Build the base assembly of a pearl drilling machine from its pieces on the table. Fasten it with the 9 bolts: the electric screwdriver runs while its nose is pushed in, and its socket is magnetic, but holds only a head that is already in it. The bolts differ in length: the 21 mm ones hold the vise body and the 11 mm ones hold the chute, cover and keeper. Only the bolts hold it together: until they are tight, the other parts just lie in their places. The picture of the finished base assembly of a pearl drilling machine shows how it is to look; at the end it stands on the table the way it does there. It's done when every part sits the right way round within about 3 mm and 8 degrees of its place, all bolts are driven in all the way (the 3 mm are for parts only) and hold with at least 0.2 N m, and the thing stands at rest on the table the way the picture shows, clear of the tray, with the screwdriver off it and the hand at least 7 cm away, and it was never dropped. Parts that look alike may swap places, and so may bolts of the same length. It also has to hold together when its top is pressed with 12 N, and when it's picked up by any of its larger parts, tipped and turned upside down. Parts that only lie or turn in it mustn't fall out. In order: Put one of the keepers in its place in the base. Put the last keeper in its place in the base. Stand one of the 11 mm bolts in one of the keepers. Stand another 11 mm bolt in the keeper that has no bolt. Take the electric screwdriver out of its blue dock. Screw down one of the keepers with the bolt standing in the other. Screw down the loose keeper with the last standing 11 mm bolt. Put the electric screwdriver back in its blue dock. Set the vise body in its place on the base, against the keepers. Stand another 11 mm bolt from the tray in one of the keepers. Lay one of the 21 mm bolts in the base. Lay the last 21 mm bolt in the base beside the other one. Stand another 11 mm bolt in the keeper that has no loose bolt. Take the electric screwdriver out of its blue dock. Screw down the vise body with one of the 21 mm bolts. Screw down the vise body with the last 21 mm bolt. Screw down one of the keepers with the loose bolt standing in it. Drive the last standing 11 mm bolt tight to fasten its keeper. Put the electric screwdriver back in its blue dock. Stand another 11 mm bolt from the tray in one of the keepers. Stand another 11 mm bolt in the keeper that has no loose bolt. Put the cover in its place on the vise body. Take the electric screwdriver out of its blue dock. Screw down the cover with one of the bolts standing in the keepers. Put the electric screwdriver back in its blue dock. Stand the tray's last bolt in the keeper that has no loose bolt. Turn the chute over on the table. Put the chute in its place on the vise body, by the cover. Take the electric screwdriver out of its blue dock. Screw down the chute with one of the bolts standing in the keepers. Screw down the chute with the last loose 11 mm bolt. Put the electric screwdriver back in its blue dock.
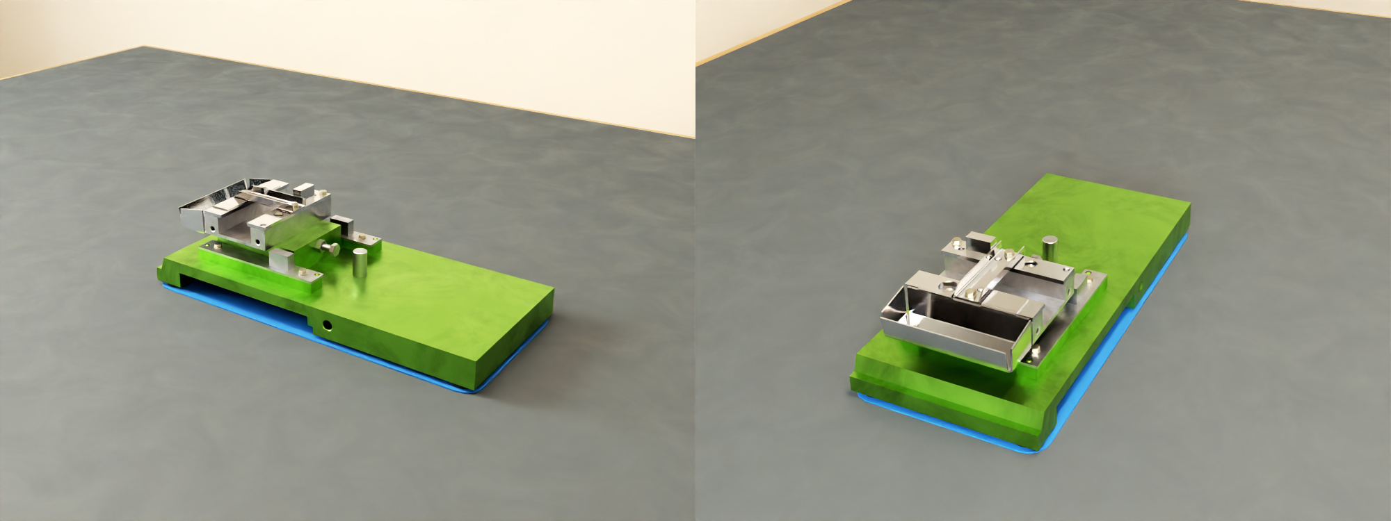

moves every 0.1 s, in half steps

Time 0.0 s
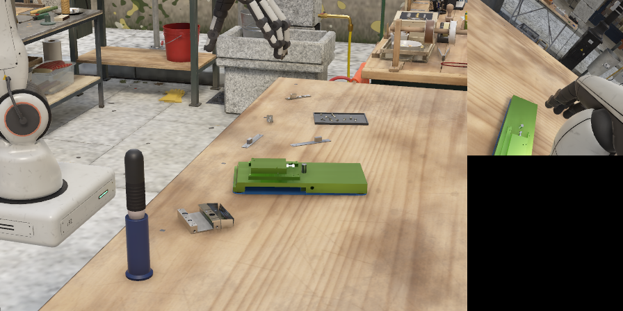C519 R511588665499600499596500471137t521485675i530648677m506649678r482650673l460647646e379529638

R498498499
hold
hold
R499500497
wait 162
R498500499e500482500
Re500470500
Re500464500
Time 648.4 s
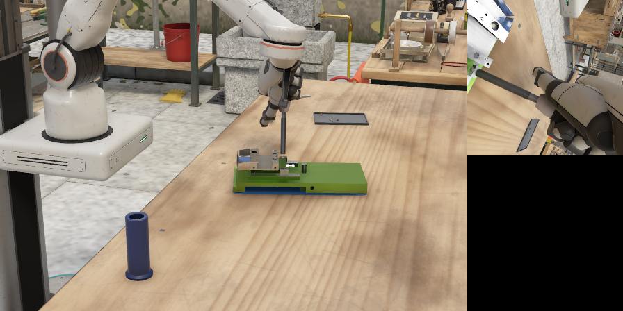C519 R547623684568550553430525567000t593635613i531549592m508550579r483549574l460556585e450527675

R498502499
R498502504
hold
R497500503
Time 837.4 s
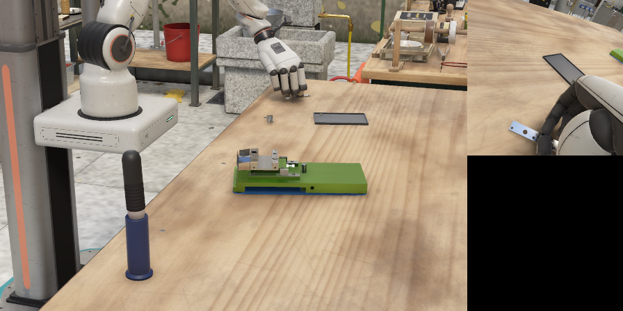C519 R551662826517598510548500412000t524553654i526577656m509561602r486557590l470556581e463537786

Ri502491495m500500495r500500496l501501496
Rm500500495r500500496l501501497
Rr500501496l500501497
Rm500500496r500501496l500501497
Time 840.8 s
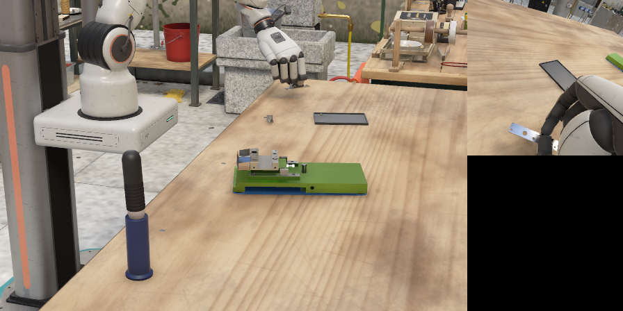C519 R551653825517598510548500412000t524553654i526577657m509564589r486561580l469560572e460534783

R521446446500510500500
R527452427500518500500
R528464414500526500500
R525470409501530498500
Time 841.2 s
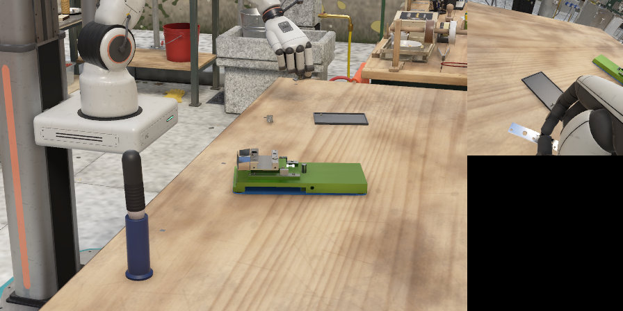C519 R557643810518598508536501407000t524553654i526577657m509564589r486561580l469560572e460529775

R524474408499534497500
R525476404498536499500
R522480405498538499500
R514482406498538499500
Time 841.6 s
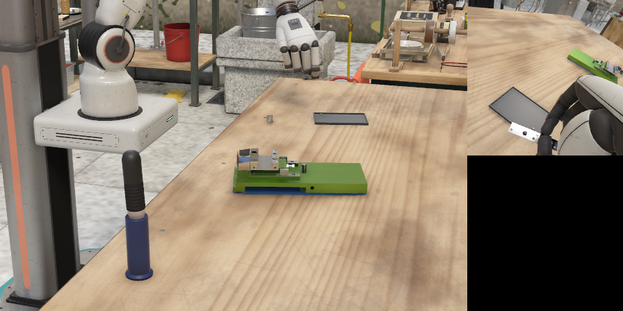C519 R562638790521598503511501401000t524553654i526577657m509564589r486561580l469560572e463529769

R508484410498538499500
R507486412498538499500
R508488410498540499500t502509496
R505490406498540499500
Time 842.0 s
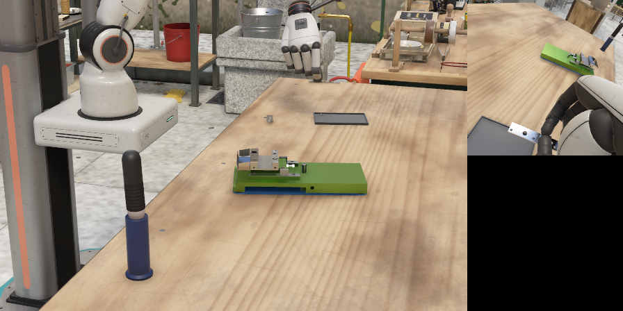C519 R564635770521598497482501402000t524553654i526577657m509564589r486561580l469560572e467529764

R501490405498538499500
R498494408498538499500
R493494408496538498500
R490494409496538498500
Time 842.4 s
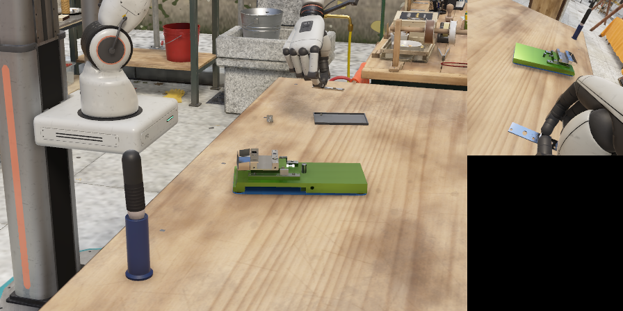C519 R563634749520598491454501411000t524553654i526577657m509564589r486561580l469560572e471530758

R488494415498538499500
R485496418498538499500
R480494420498538499500
R478492423497538501500
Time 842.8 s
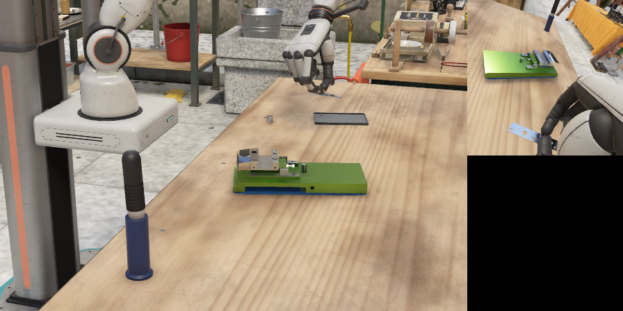C519 R560633731518597485431501427000t524553654i526577657m509564589r486561580l469560572e474531751

R475494420497540501500
R473498419498538499500
R470498418498538499500
R466498421498538499500
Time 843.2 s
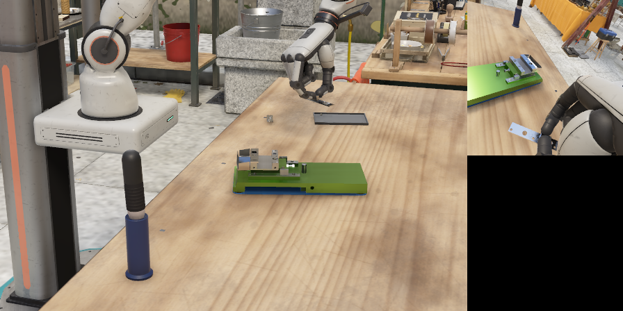C519 R554632713513597480413501450000t524553654i526577657m509564589r486561580l469560572e476532744

R462496419500538500500
R457496417499538502500
R451498414497538501500
R450502418497536501500
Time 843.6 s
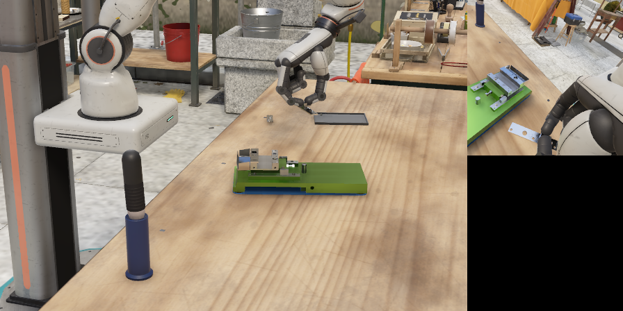C519 R545632695506597477403501477000t524553654i526577657m509564589r486561580l469560572e476533735

R446502421497536501500
R445502425498536499500
R441502428498530499500
R441504434499522502500
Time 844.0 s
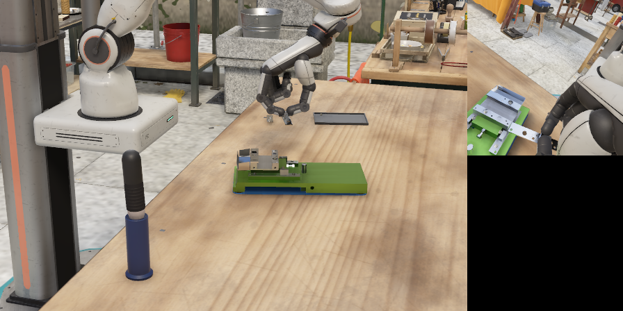C519 R532633678501597475400502503000t524553654i526577657m509564589r486561580l469560572e474532726

R449508446499514502500
R462512460i502490494
R478508480
R490502494
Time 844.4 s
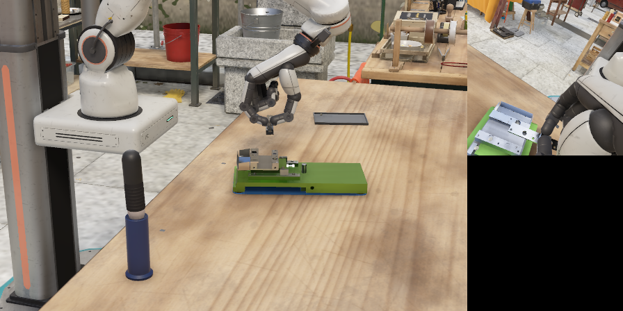C519 R524635669499597476400501509000t524553654i526577657m509564589r486561580l469560572e471531722

hold
hold
hold
hold
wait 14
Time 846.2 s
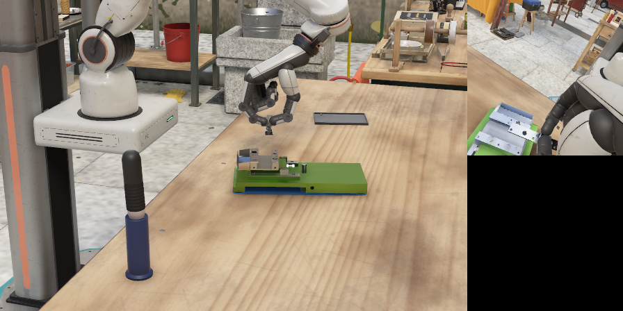C519 R523635669498597475400501509000t524553654i526577657m509564589r486561580l469560572e471531722

R501502487
R505504467
R506510455
R506514455500498500500
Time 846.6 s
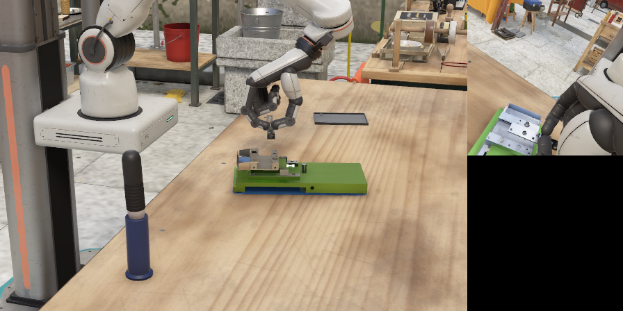C519 R524637663498597475400500509000t524553654i526577657m509564589r486561580l469560572e473534719

R505522463
R502526470
R501526481
R501522492t502509497
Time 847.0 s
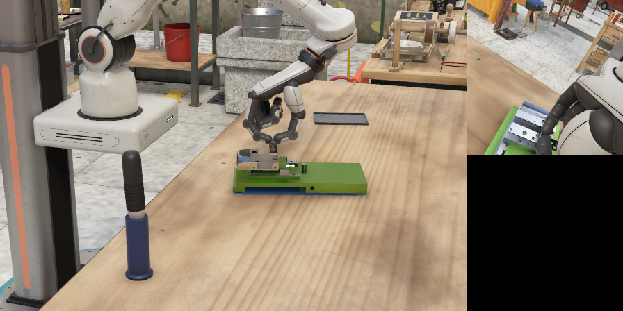C519 R525642656498597476400500509000t524553654i526577657m509564589r486561580l469560572e477537716

R501514498
hold
R497498501500500500500t502509496
hold
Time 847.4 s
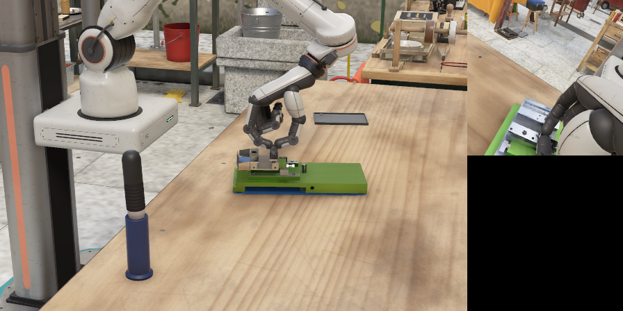C519 R526644656498597475400500509000t525553655i526577656m509564589r486561580l469560572e477538715

hold
hold
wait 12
R499500502
R500500500
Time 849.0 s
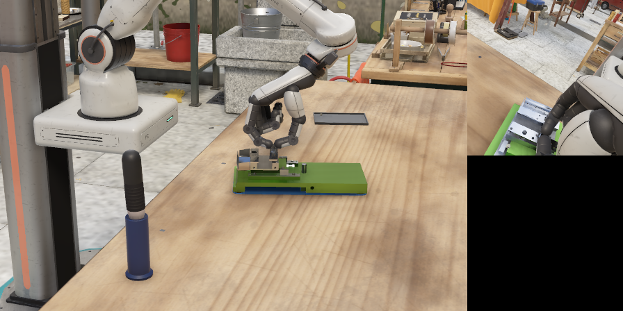C519 R526645656498597475400500509000t525553655i526577656m509564589r486561580l469560572e477538715

R502502501500498500500
R500502500
R500504500
R498504499
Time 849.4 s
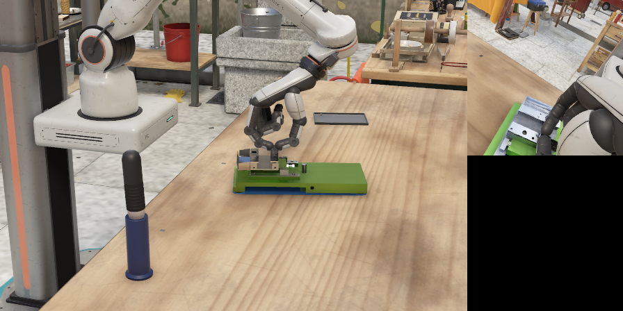C519 R526645656498597475400500508000t525553655i526577656m509564589r486561580l469560572e478539715

R498498499
hold
hold
Ri502491495
hold
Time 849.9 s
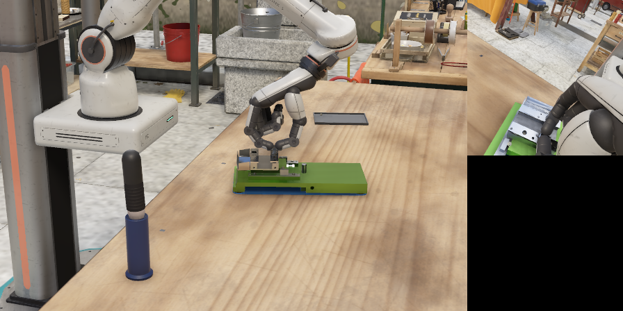C519 R526645656498597475400500508000t525553655i526577656m509564589r486561580l469560572e478539715

hold
hold
hold
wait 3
R497502501
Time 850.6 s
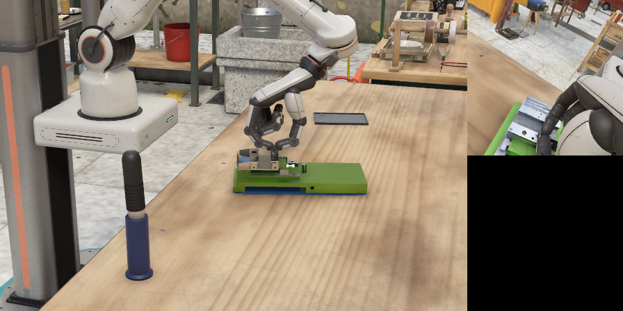C519 R526645656498597475400500508000t525553655i527577656m509564589r486561580l469560572e478539715

R497504501
R498498499
hold
hold
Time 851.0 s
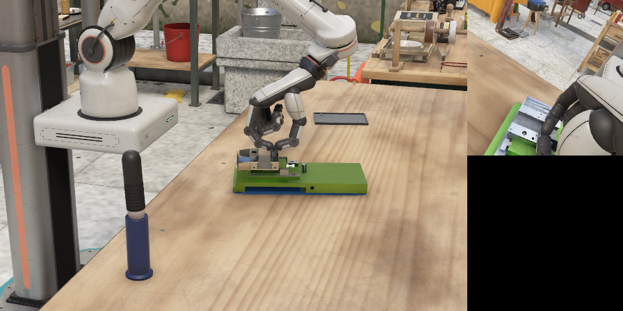C519 R526645656498597475400500508000t525553655i527577656m509564589r486561580l469560572e478539715

hold
hold
hold
hold
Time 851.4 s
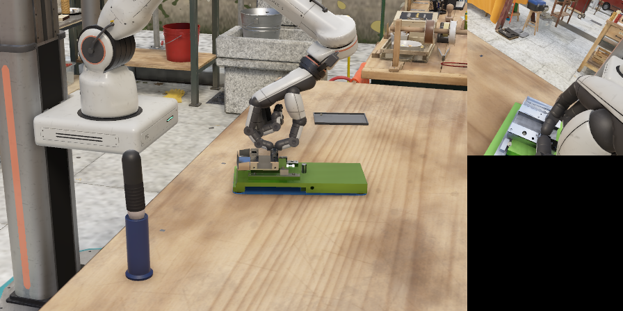C519 R526645656498597475400500508000t525553655i527577656m509564589r486561580l469560572e478539715

hold
Rt501510495
R497498501
R498500499503498499500
R500502500507494499500
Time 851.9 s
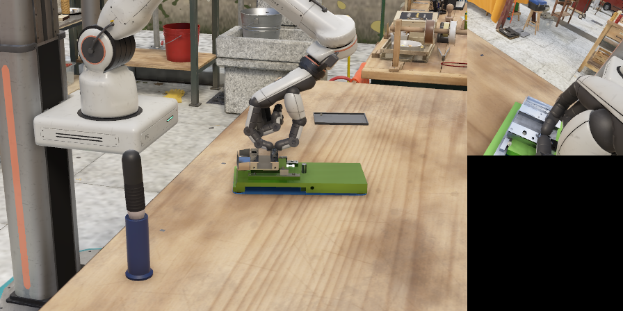C519 R526646656499597477400500507000t525553655i527577656m509564589r486561580l469560572e478539715

R500502500507494499500
R499502502504498500500
R498502504
R497502503
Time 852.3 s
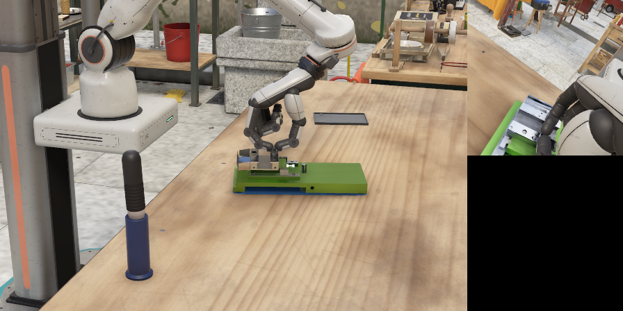C519 R526646656499598479400500505000t525553654i527577656m509564589r486561580l469560572e477538715

R495500502
R494500500503500499500
R494500498
R497500497502500501500
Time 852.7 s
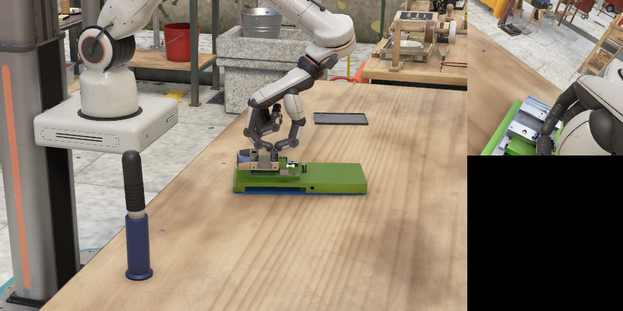C519 R526646656500598480400501505000t525553655i527577656m509564589r486561580l469560572e477538715

R500500496
hold
R501500498
R503500499503500499500
R500500500
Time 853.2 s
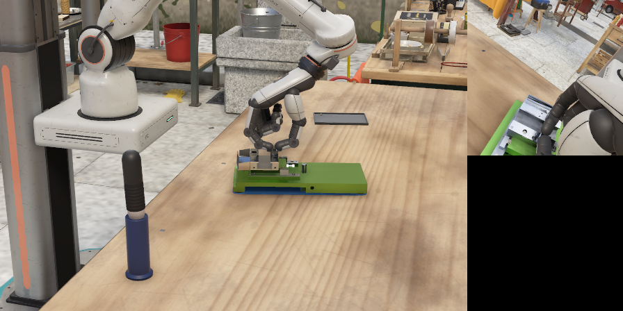C519 R526646656499598481400500505000t525554654i527577656m509564589r486561580l469560572e477539714

R498500499
hold
R497500501500502500500
R497500501500504500500
R498500499500506500500
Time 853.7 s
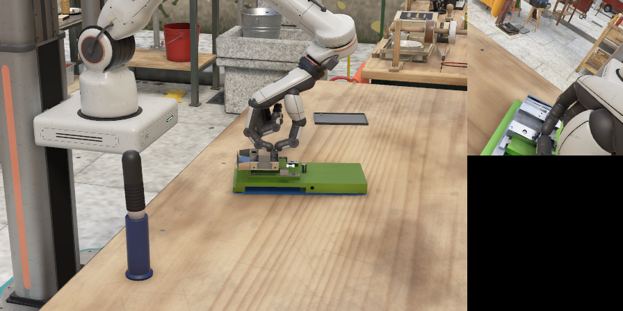C519 R526646656499598482400500506000t525553654i527577656m509564589r486561580l469560572e477539714

R498500499500506500500
R497500501502506501500
R497500501502506501500
R498500499500506500500
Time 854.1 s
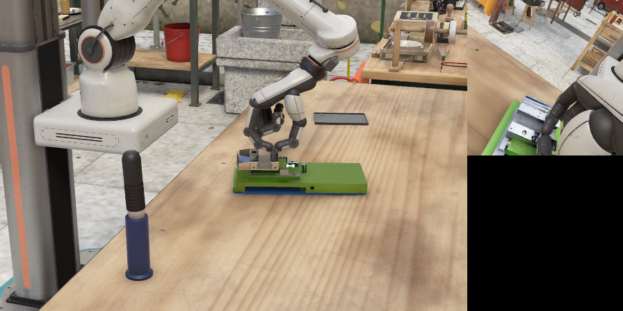C519 R526646656498598482401500511000t525554654i527577656m509564589r486561580l469560572e478540713

R497500501500502500500
R497500501500496500500
hold
R500500500
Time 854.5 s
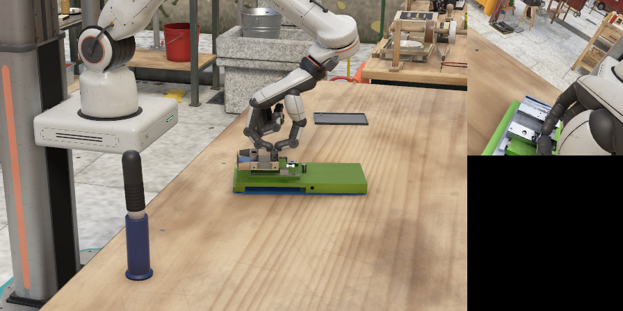C519 R526646656498598482401500510000t525553654i527577656m509564589r486561580l469560572e478540713

hold
R500500500500502500500
hold
R498500499500496500500t502509495
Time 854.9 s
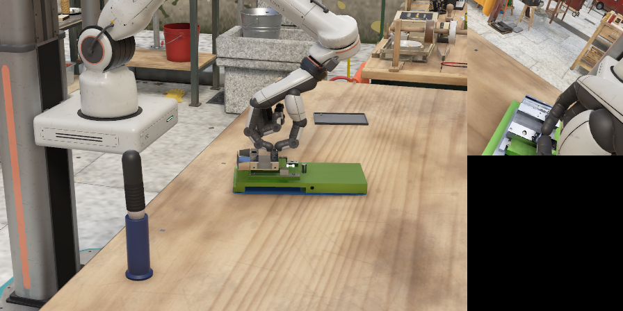C519 R526646656497598482401499511000t525554654i527577656m509564589r486561580l469560572e478540713

R496500500501492498500
R494500500501492498500
hold
R496498500500498500500
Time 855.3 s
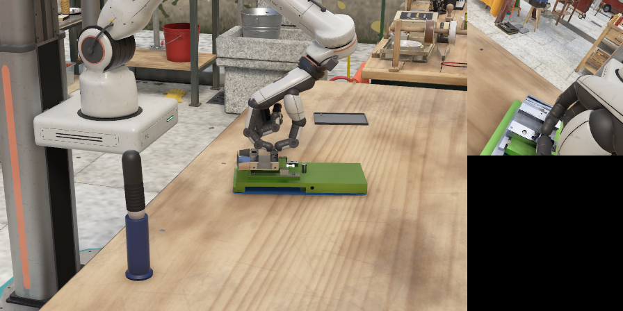C519 R526646656499598482400500506000t525553654i527576656m509564589r486561580l469560572e477539714

R497498501500500500500i501492496
R500500500500504500500
hold
R500500500500502500500
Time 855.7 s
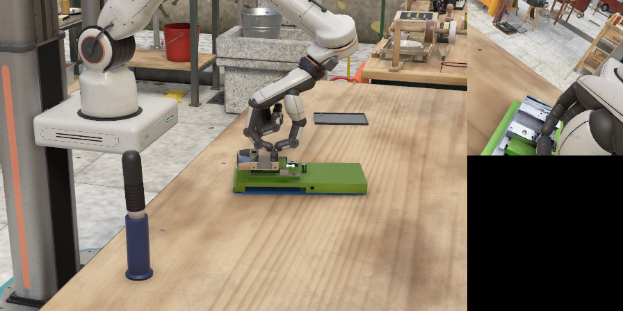C519 R526646656499598482400500508000t525553654i526576656m509564589r486561580l469560572e478539713

hold
hold
hold
hold
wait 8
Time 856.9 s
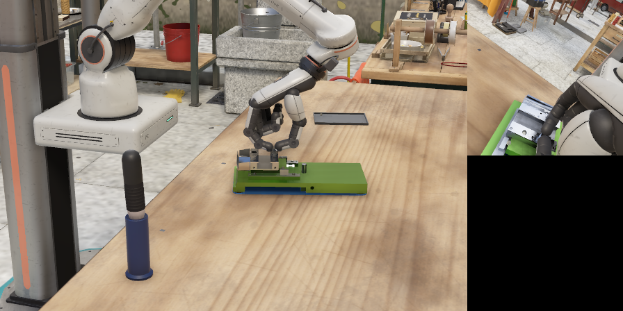C519 R526646656498598482400500508000t525553654i526576656m509564589r486561580l469560572e478539713

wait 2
Rt502509496i502493496
Rt501504499i501497499
R498498499t500499500i499500500
R498498499i499501500
Rt500498500i500502500
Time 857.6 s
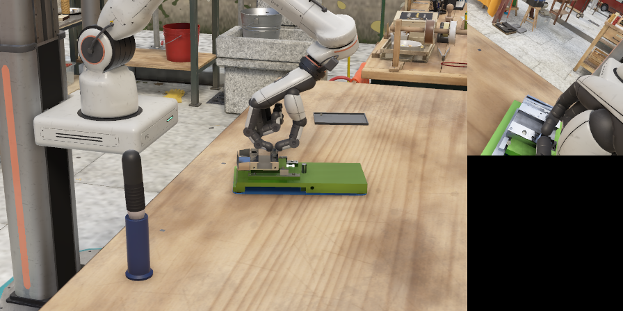C519 R526646656498598482400500508000t525551654i526577656m509564589r486561580l469560572e478539713

Rt500497500i500503500
Rt500495500i499505500m500500501r500500501l500500501
Rt499490500i498512500m500499507r500500504l500500504
Rt500492500m500497510r500497508l501497507
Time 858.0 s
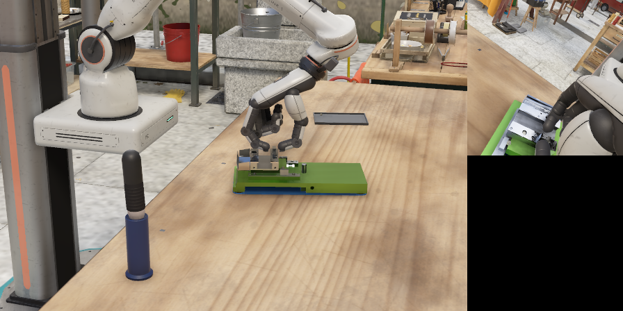C519 R526646656499598482400500508010t524544654i525587656m509563594r486561583l469559575e478539713

Rt500496500i499507500m500498511r500498505l502495506
Rm499500508r500496506l501497506
Ri500501500m499501506r500497505l500499505
hold
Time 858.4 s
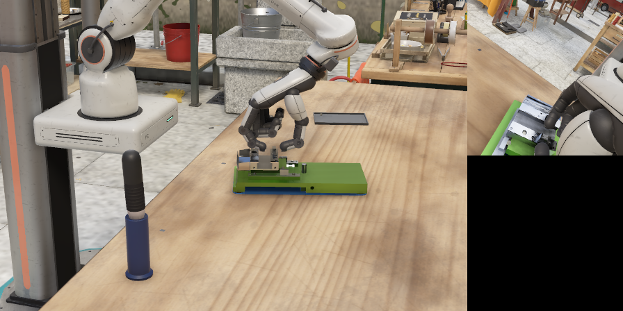C519 R526646656499598482400500508014t524542654i525592656m509562604r486556591l470555583e478539713

Rr500500503l500500502
Rr500501502
hold
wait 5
R498488504
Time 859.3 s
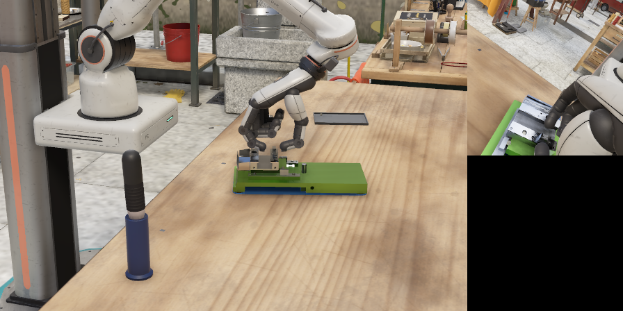C519 R526646656498598482400500508014t524542654i525592657m509562605r486557593l469555584e478539713

R496466509
R495454517
R491456531
R490468539
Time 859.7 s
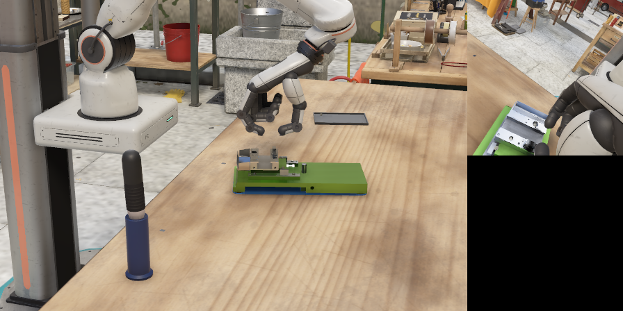C519 R525637661499598482400500508014t524542654i525592657m509562605r486557593l470555584e474535716

R488476538
R488486529
R494494515
hold
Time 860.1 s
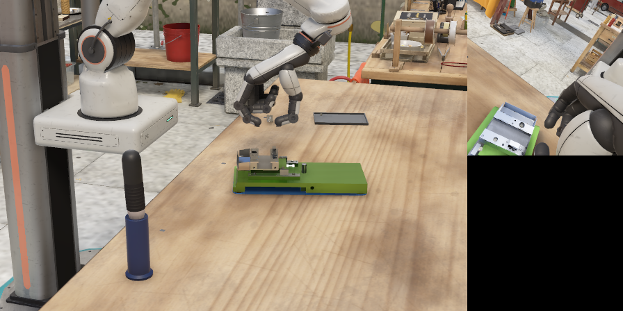C519 R523635666499598482400500508014t524542654i525592657m509562605r486557593l469555584e471532720

hold
hold
R497498501
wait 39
R498496499
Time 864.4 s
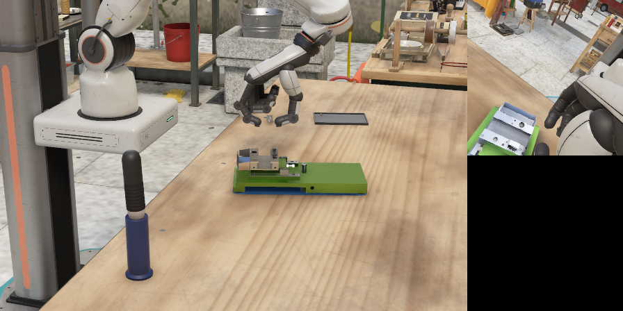C519 R523635666499598482400500508014t524542654i525592657m509562605r486557593l470555584e471532720

R497488501
R497480501
R497484501
hold
